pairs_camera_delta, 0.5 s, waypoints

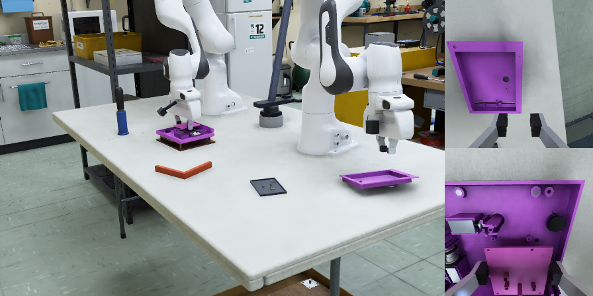R -149 -93 1920, 4 95 31, -57 -23 79, 70. L 449 1 1340, 8 99 14, 20 12 -97, 28. Camera 555, -4 -95 -31

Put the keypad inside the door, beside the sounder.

R: position x=+0 y=+9 z=+3 grip=-10 | L: position x=+0 y=+0 z=+0 rotation rx=+0.0 ry=+0.5 rz=+0.1 grip=+1
